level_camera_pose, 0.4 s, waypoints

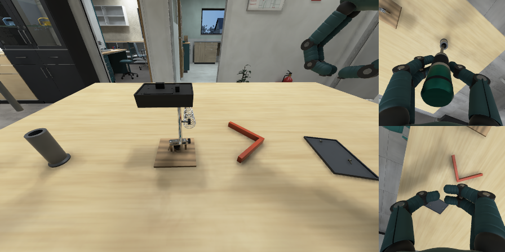R 238 54 218, -9 100 -3, -45 -1 89, 6, tips 0 -12 129, 12 11 131, -12 11 131. L -362 -14 240, 3 100 -1, -86 2 -51, 24, tips 0 20 144, 12 -22 146, -12 -21 146. Base. Head 0 35. Camera 287, 0 57 82, 100 0 0
R560514305491600497455499589006t500500500i500500500m500500500 L409496310503600499414502449024t500500500i500500500m500500500 B500500500 E500500

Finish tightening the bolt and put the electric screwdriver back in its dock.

R564508305502600498451502587007t500501500i500499500 L408503310503600499414502449010t500478490i500522492m500518494
